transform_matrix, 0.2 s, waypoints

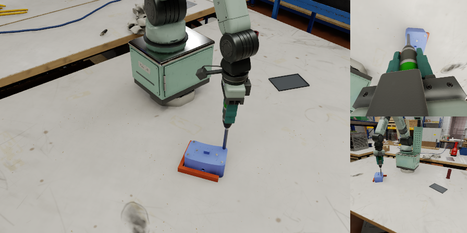R 405 -111 205, 0 -1 -100, 79 -61 0, 34. Camera 875 -688 816, -59 48 -65, 63 78 0
matrix: 0.615 0.789 -0.002 0.405 0.789 -0.615 -0.007 -0.111 -0.007 0.002 -1.000 0.205; gripper: 0.034

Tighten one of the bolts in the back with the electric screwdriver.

matrix: 0.614 0.789 -0.005 0.404 0.789 -0.614 -0.004 -0.111 -0.007 -0.002 -1.000 0.202; gripper: 0.000
